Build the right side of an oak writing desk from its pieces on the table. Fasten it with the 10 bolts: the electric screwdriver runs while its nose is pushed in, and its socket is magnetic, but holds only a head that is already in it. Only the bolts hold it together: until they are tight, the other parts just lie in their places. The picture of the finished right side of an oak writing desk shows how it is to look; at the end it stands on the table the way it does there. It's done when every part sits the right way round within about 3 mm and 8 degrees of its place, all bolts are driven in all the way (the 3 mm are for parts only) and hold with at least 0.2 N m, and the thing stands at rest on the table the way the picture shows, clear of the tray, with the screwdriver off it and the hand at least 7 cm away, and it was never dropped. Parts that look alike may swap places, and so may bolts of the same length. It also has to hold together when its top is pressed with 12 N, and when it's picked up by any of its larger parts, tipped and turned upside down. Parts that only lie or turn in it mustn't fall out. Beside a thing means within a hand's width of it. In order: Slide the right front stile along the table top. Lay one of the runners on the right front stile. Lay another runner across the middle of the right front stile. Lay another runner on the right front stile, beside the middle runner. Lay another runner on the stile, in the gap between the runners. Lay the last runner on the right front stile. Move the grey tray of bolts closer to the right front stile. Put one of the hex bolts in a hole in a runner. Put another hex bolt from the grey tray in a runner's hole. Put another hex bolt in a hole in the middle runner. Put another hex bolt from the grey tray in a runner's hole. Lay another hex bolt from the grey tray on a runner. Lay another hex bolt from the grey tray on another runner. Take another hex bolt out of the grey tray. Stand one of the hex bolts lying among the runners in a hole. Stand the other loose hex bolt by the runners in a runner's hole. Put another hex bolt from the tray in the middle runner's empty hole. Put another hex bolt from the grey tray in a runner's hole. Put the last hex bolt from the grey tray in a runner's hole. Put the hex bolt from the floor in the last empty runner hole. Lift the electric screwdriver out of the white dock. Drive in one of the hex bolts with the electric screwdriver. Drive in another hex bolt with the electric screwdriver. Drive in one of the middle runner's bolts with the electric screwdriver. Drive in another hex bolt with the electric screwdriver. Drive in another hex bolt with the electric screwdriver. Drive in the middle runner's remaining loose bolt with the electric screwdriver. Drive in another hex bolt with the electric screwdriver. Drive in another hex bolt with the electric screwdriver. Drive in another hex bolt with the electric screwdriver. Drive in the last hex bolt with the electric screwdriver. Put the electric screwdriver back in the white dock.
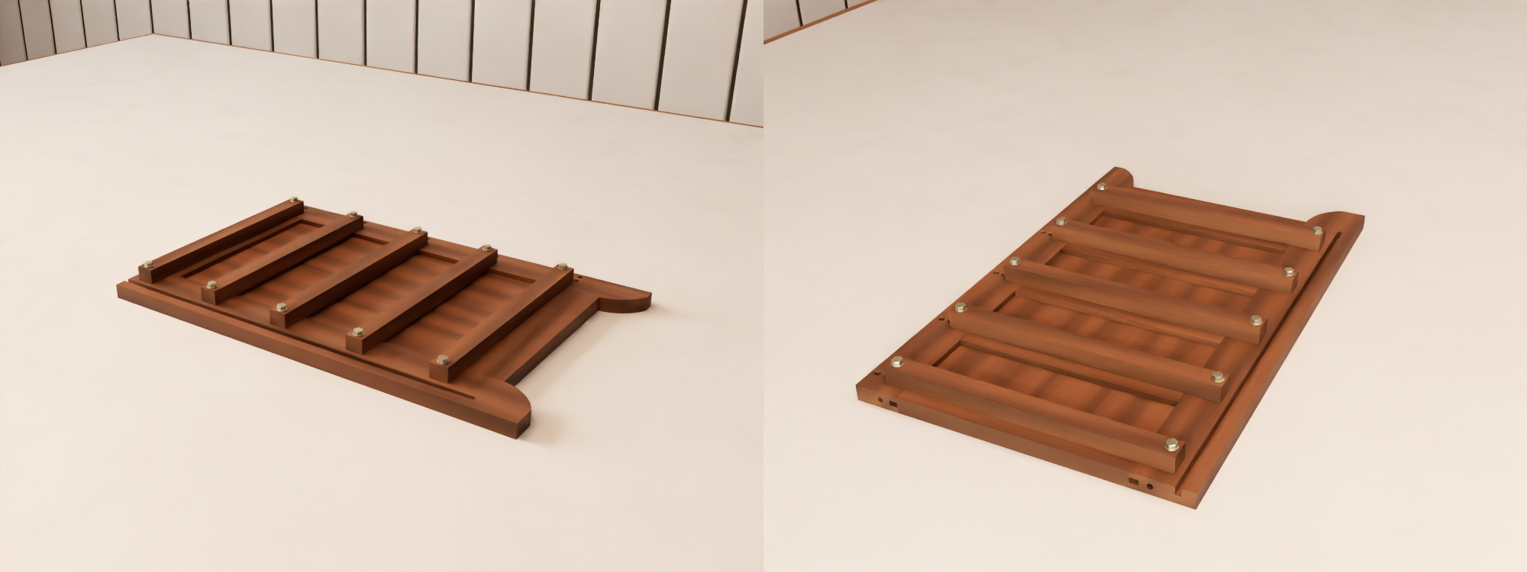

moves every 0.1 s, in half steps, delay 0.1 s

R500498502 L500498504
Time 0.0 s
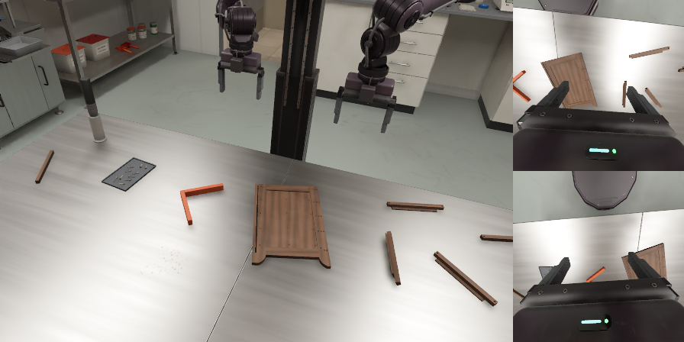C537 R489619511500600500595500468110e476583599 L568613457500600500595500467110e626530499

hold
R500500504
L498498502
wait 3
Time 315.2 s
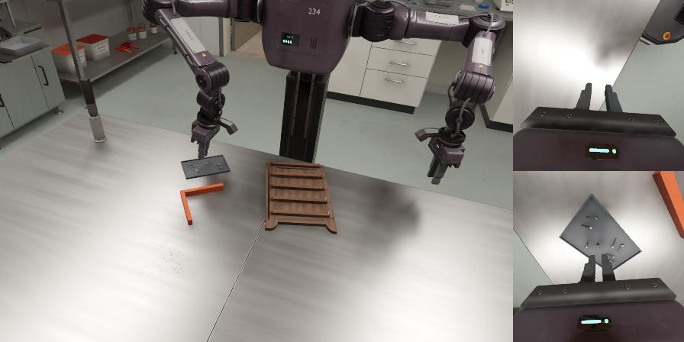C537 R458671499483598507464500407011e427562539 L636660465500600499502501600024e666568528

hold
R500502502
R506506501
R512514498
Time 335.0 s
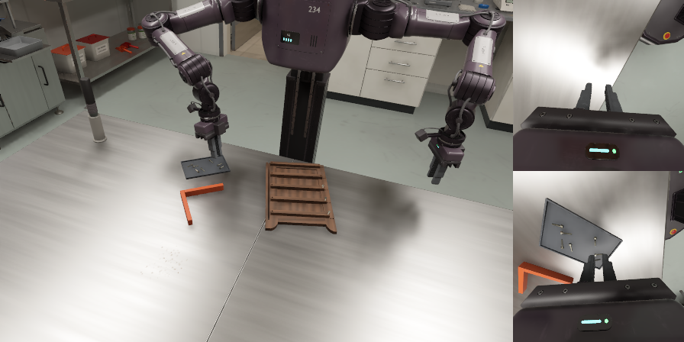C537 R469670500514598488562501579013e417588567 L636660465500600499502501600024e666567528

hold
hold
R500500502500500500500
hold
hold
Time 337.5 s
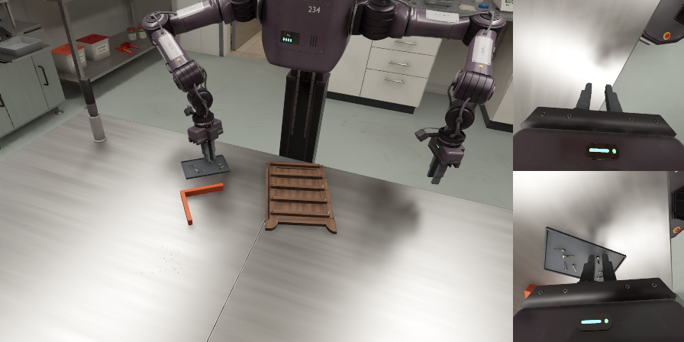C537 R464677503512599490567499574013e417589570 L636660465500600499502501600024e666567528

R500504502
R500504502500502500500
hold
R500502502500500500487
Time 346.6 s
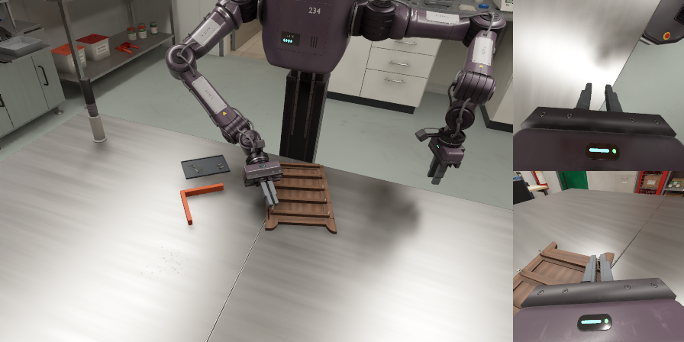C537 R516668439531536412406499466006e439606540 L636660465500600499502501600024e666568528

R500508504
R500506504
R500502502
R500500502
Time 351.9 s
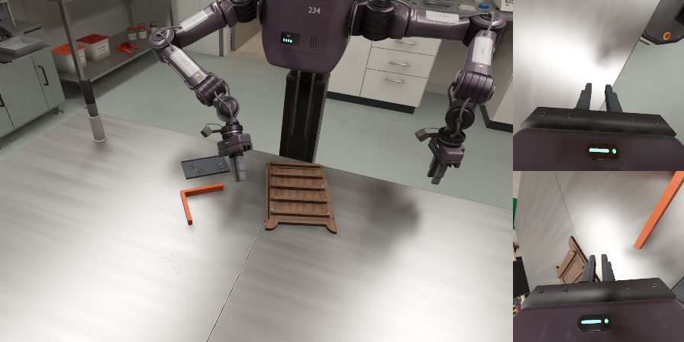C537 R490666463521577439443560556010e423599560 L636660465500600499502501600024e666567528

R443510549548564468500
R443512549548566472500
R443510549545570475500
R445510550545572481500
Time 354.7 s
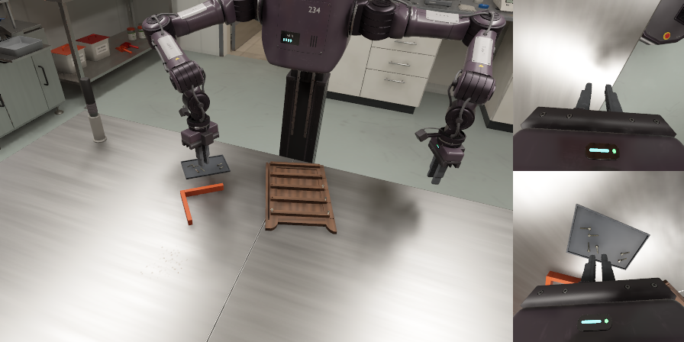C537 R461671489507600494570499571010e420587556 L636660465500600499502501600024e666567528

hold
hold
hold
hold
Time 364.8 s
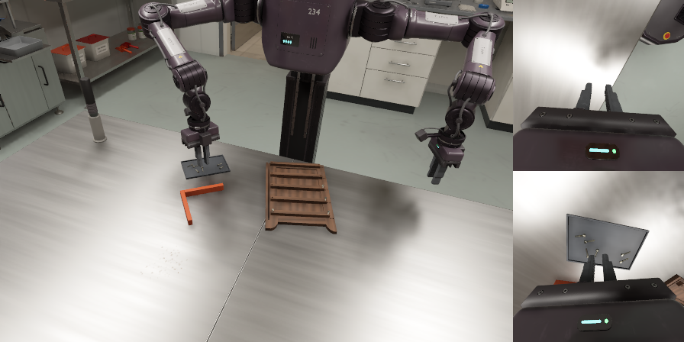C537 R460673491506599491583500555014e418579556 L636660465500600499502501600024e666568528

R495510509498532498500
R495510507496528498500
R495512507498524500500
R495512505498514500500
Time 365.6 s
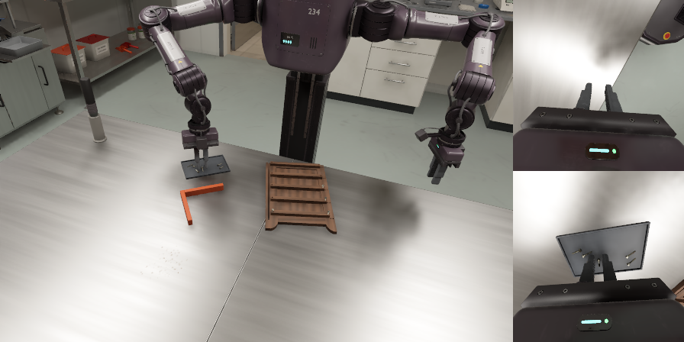C537 R459678493503599487596501528014e417582559 L636660465500600499502501600024e666568528

hold
R498502502500500500486
hold
hold
hold
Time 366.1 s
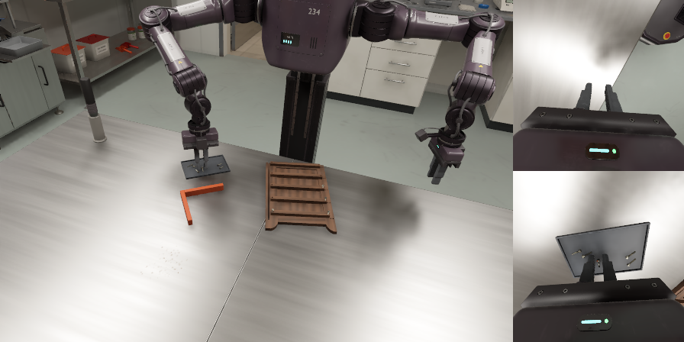C537 R459678493503599488596500528011e418582559 L636660465500600499502501600024e666568528

hold
hold
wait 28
R500496504
R500490504500498500500
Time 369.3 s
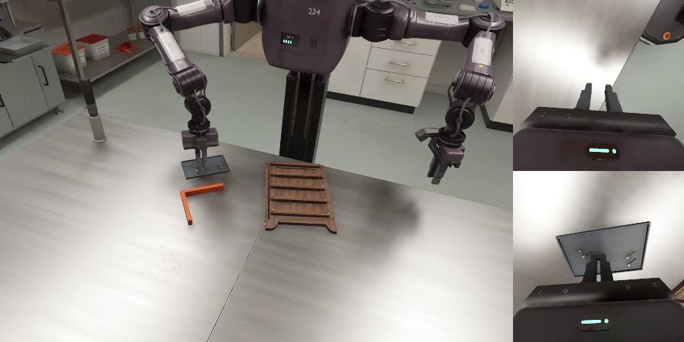C537 R458678493503599487596501528006e418582559 L636660465500600499502501600024e666568528

R506480501498492500500
R512472501496486500500
R524470501492472499500
R538472501486454498500
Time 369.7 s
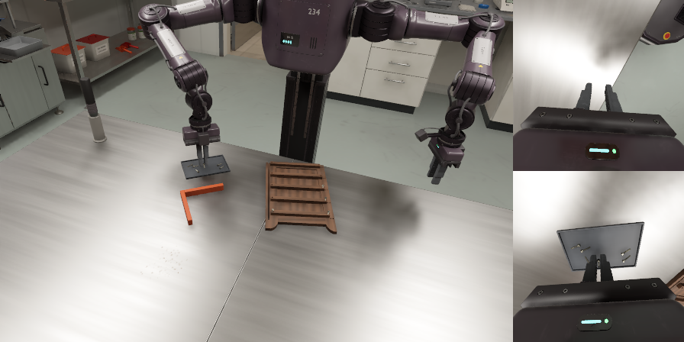C537 R461673493504599486593501536006e417581560 L636660465500600499502501600024e666568528

R552480502480438500500e496490514
R564488504476426501500
R568492504471420502500
R570494505469418504500
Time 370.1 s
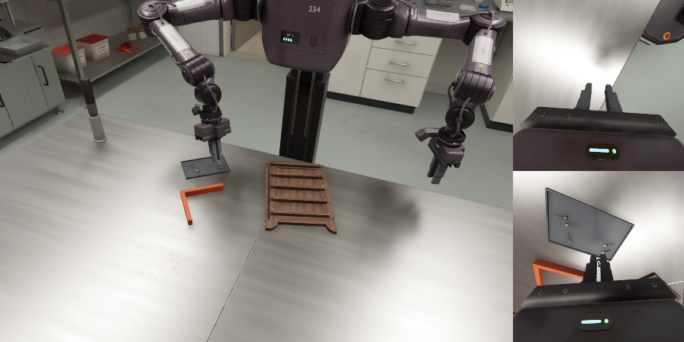C537 R473670493514596475565510576006e416579562 L636660465500600499502501600024e666567528

R570492503465420508500
R570492503463422509500e498502504
R568490502460422513500
R568490502458424515500
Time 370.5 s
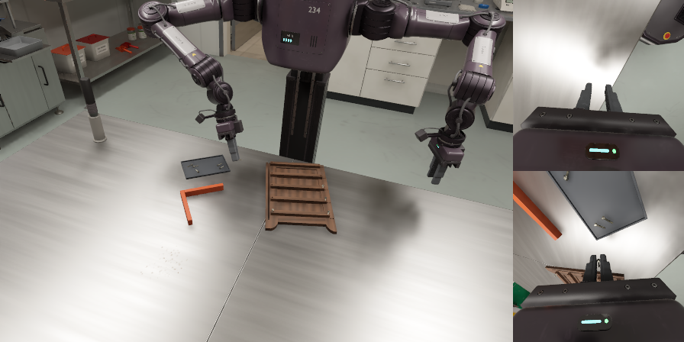C537 R489668493527589464509535593006e416580564 L636660465500600499502501600024e666567528

R568490504454426516500
R568490504451428518500
R570492507449432522500e506512487
R570492505447434524500
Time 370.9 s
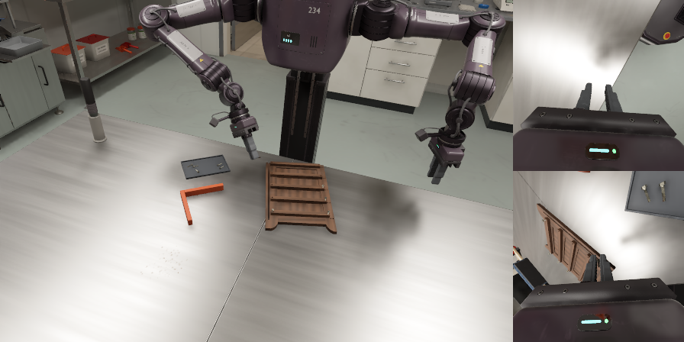C537 R504666493540579453456561566006e416583564 L636660465500600499502501600024e666568528

R570490505444436525500
R570490507442438527500
R568490506440442531500
R568490506438446533500e523528463
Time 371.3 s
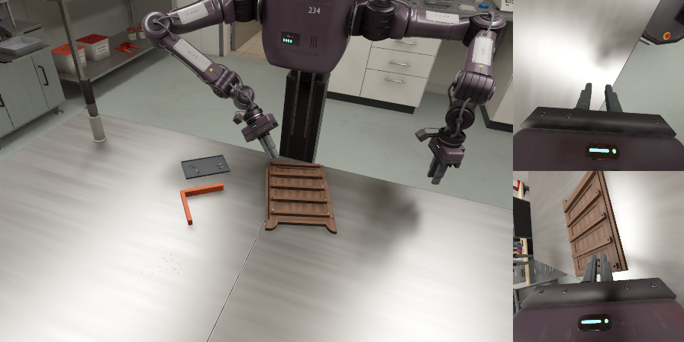C537 R520665494550566444424564508006e419587560 L636660465500600499502501600024e666568528

R568490504436448532500
R566490504435452534500
R562492506437456535500
R558494507442462531500e535546480
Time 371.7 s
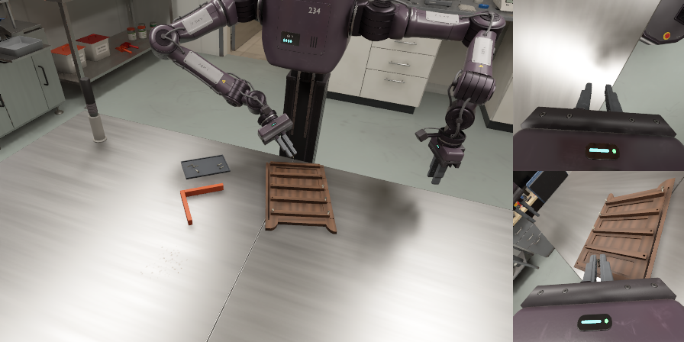C537 R535663495558552437419534452006e425594551 L636660465500600499502501600024e666568528

R546500506453472524500
R532504504466482516500
R518506502481490510500
R506506501491496505500
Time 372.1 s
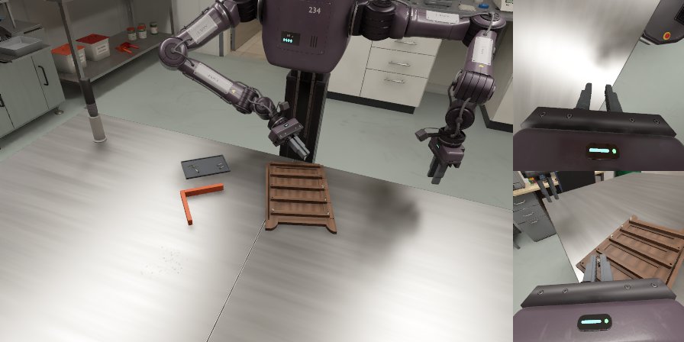C537 R545663495563541434427502431006e431602547 L636660465500600499502501600024e666567528

hold
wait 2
R500500502
hold
hold
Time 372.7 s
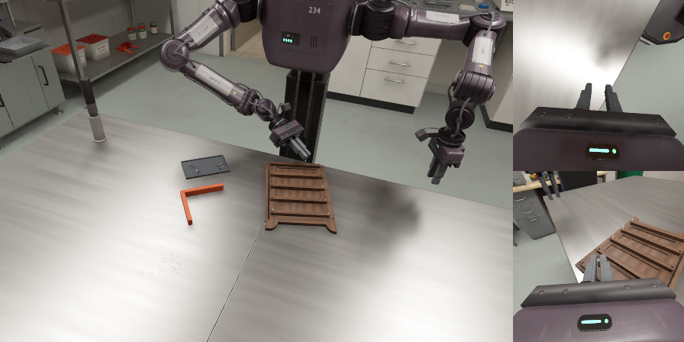C537 R545664495563541434428500431006e433603546 L636660465500600499502501600024e666567528

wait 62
R498496502
R498492502
R500488504
R499484508
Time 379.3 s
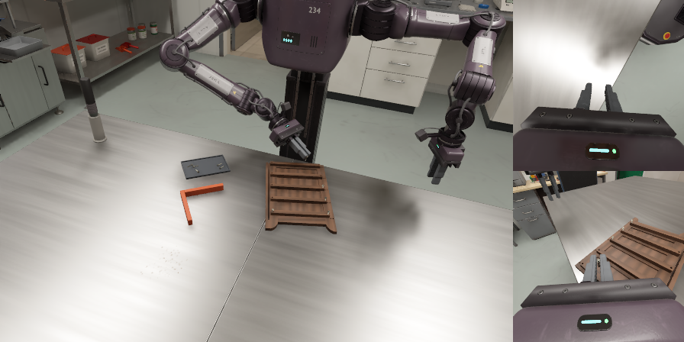C537 R545663495563541434428500431006e432603546 L636660465500600499502501600024e666567528

R499484512
R498496516
R498506518e498514518
R498510514
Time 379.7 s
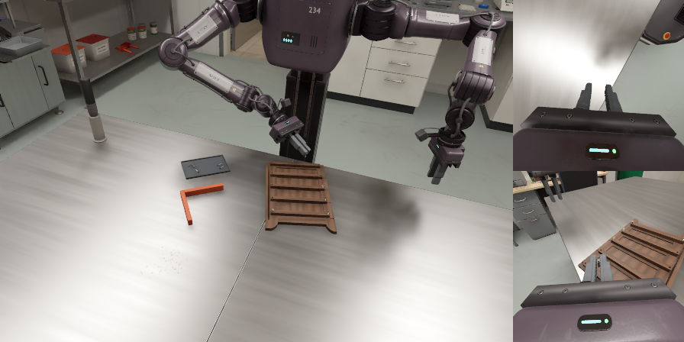C537 R545662498563541434428500431006e431603549 L636660465500600499502501600024e666567528

R499510508e500514514
hold
hold
hold
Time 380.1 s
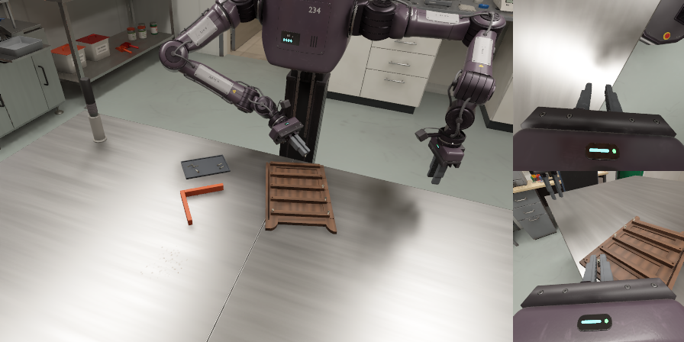C537 R545663498563541434428500431006e431605551 L636660465500600499502501600024e666567528

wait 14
R500500500
R505502495
R514502488
R523506479
R530508473
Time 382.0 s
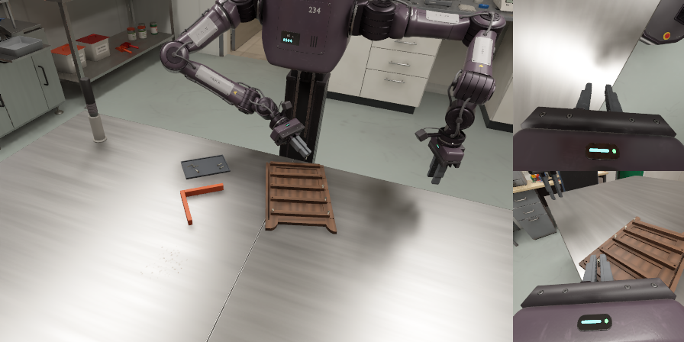C537 R546664497563541434428500431006e432606549 L636660465500600499502501600024e666567528

R532510468498500500500
R532508468
R528508471
R519506476
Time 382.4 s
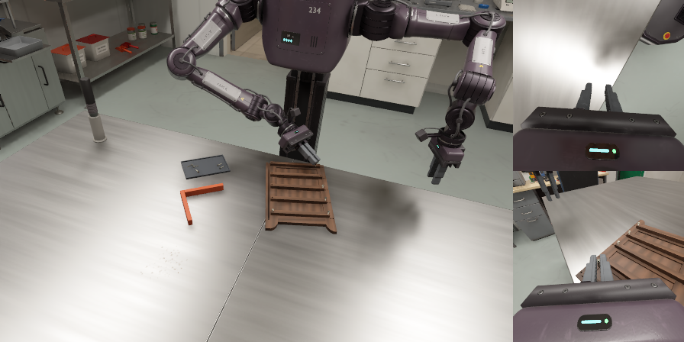C537 R554666490564540434428499430006e439610544 L636660465500600499502501600024e666567528

R511508489
R506508497
R500508500
R498506502
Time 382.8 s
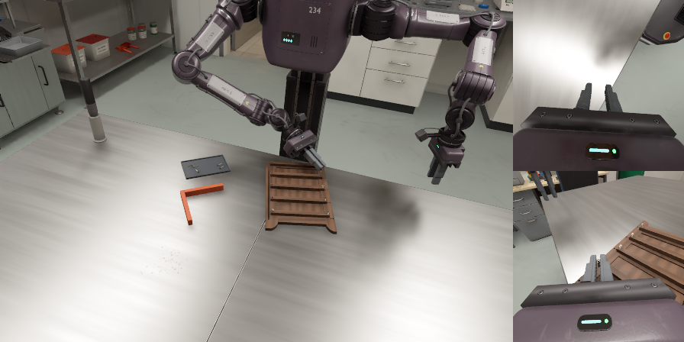C537 R557668486563540434428499431006e443611541 L636660465500600499502501600024e666567528

R498506502
R500504502
R500504502
hold
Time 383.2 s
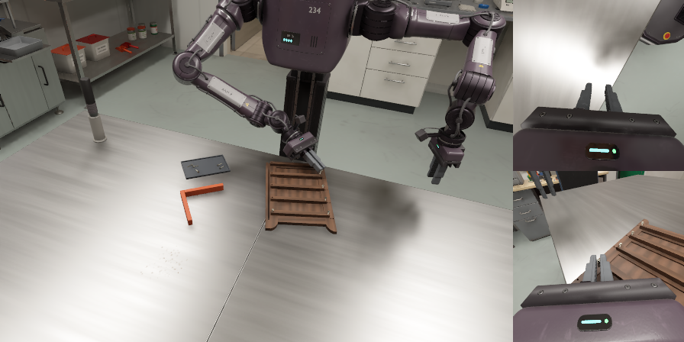C537 R557670486564540434428499431006e443612541 L636660465500600499502501600024e666567528

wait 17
R500500504500500500514
R500500504500500500510
hold
hold
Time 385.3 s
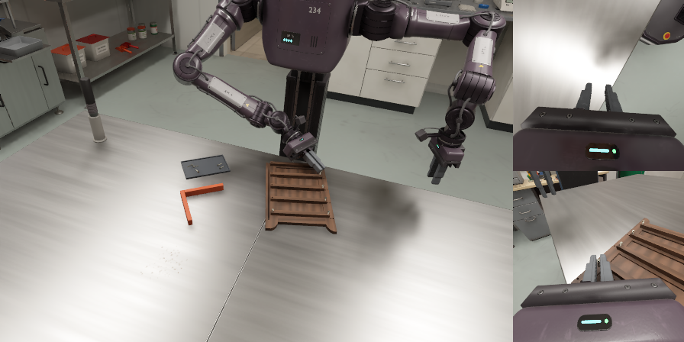C537 R557670486563540434428499431006e443612542 L636660465500600499502501600024e666567528

hold
hold
hold
R498498502
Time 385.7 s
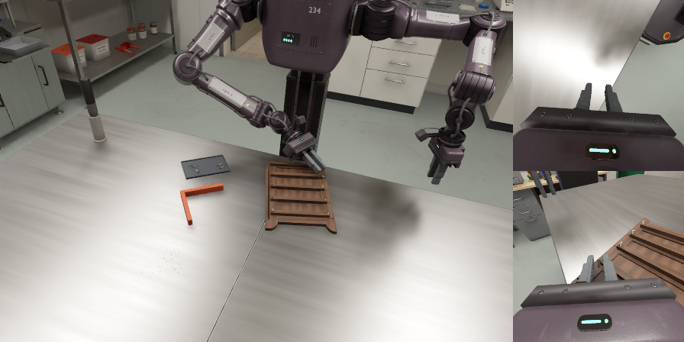C537 R557670486563540434428499431016e443612542 L636660465500600499502501600024e666567528

hold
hold
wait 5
R498496504
R498494504
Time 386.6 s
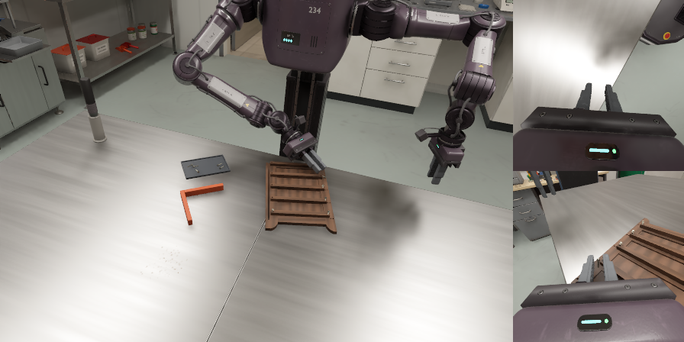C537 R557670486563540434428499431016e443612542 L636660465500600499502501600024e666567528

R495486507
R491476509
R483470510502500500500
R472468513506500503500
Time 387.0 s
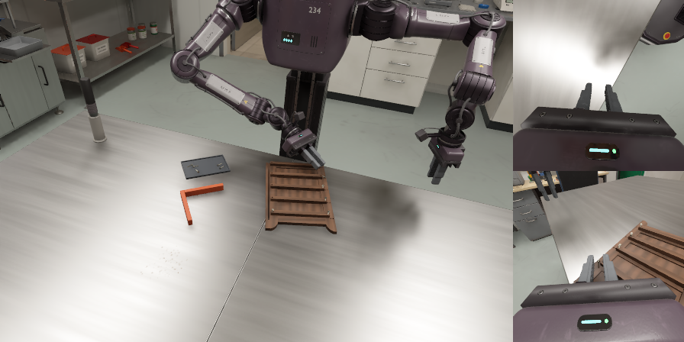C537 R555667487563540434428499430016e441611542 L636660465500600499502501600024e666567528

R456472511509500509497
R439482506514500514500
R423494505522500519507e450432510
R411506503527500524500
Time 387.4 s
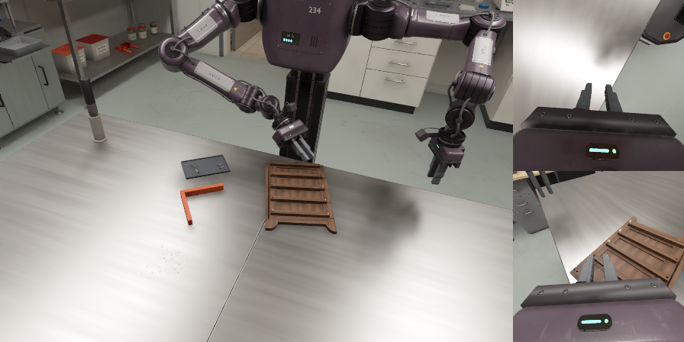C537 R544662489560551438428500431016e433602545 L636660465500600499502501600024e666567528

R403512500531500526500
R397516499531502526500
R395516501531502526500
R395516501531502526500e488444499
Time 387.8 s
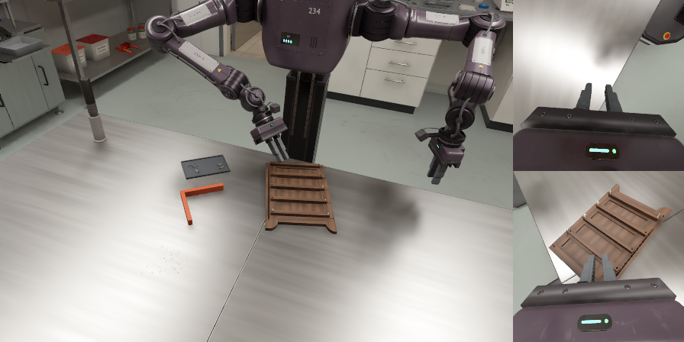C537 R523665489547573451427502432013e423587549 L636660465500600499502501600024e666568528

R395514501531502528500
R397512503531502528500
R397510503531502528500
R397510503533502528500
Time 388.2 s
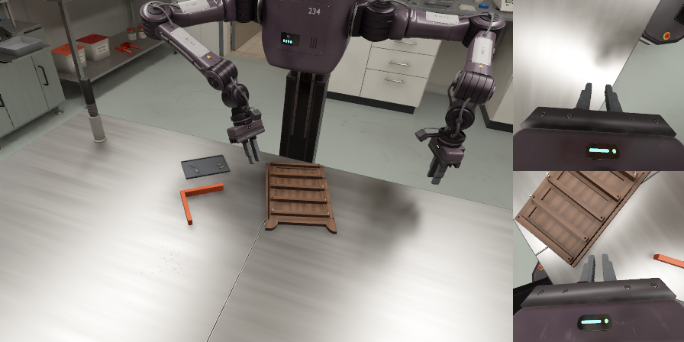C537 R500667489530590469425502433013e421577549 L636660465500600499502501600024e666568528

R399510504531502528500
R399508502531502528500e518470468
R397510503531502528500 Le499498494
R397510503529502528500e525480461
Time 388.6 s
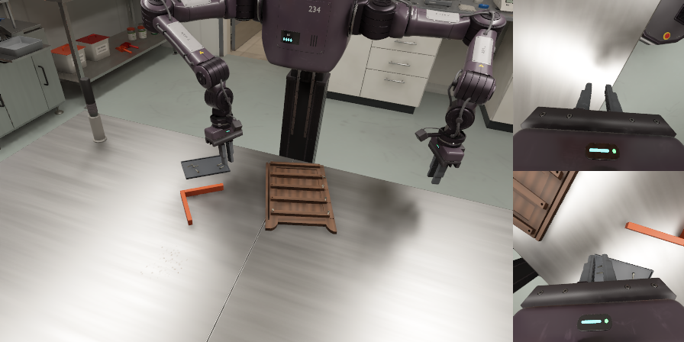C537 R478668489510599491424502435013e423570545 L636659465500600499502501600024e666567528

R404510506527502526500 Le500508498
R417502502524500521500
R437502506518500516500
R459498503511502511500
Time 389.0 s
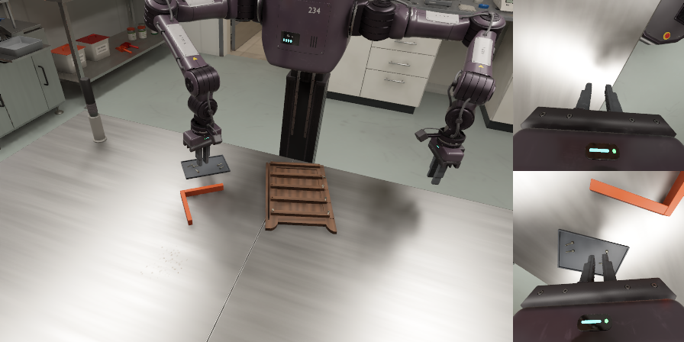C537 R457670489492599511423501436013e428567537 L636660465500600499502501600024e666568528

R477500503505502507500
R492500501502500502500
hold
hold
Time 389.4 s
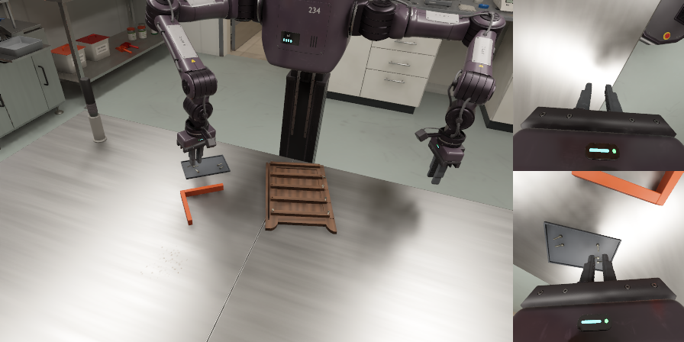C537 R454670489489598514423500437013e429567536 L636660465500600499502501600024e666568528

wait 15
R500504500
R504510497
R509520493
R511528489
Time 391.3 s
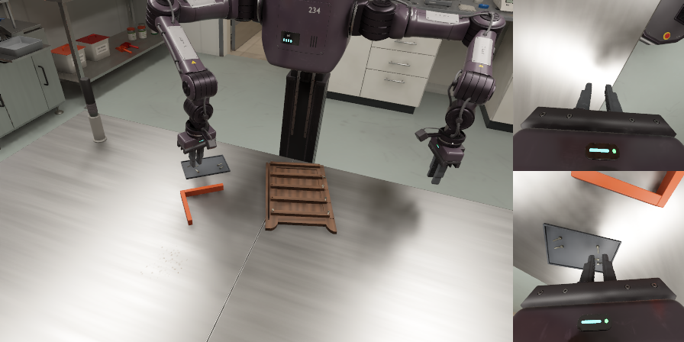C537 R454672489489598514423500437013e430568535 L636660465500600499502501600024e666568528

R509526491500500502500
R505518495
R502512500
R500508502
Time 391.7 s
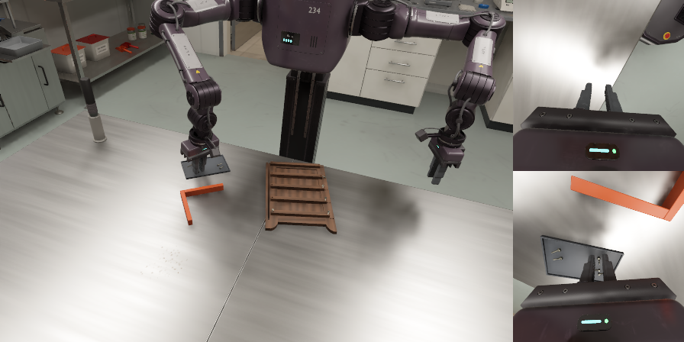C537 R456677487488598514423500437013e433571532 L636660465500600499502501600024e666568528

R498504502
R498504502500502500487
hold
R498504502500500500500
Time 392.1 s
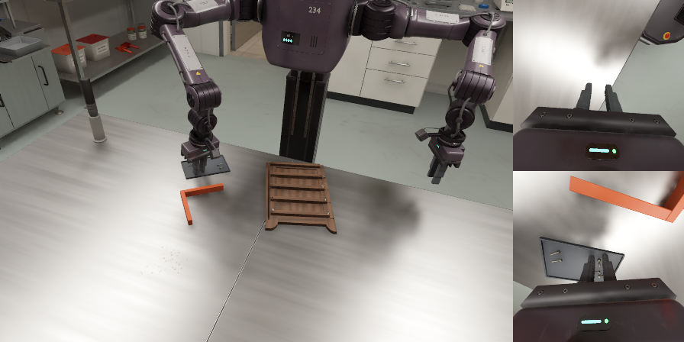C537 R457678487488598514422500437013e433571531 L636660465500600499502501600024e666567528

hold
hold
R498504502
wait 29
R498500502
R498494502
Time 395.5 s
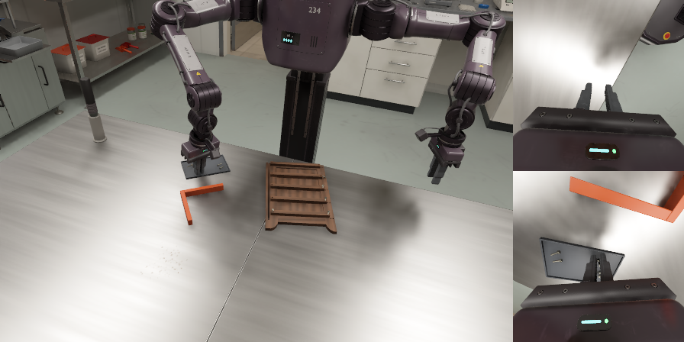C537 R457678486488598514422500437006e434572531 L636660465500600499502501600024e666568528

R500486502498500498500
R506474499495500495500
R517470496487500488500e481480520
R531472492480498481500 Le499502494
